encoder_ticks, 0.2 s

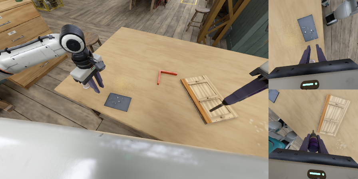R joints 110 73 -91 126 -74 101 30, 340 -306 257, 0 0 -100, 42 -91 0, 29. L joints 67 54 -68 119 80 -99 136, 393 230 131, 0 1 -100, -96 27 0, 26. Torso joints 351. Base. Camera 140 9 547, 54 8 -84, 14 -99 0
3301,2881,1011,3480,1203,3199,2384,29,2814,2661,1273,3403,2956,916,3594,26,351,0,0,2048

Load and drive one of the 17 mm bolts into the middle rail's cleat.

3296,2849,1013,3464,1203,3193,2382,0,2805,2691,1280,3421,2961,921,3606,26,351,0,0,2014
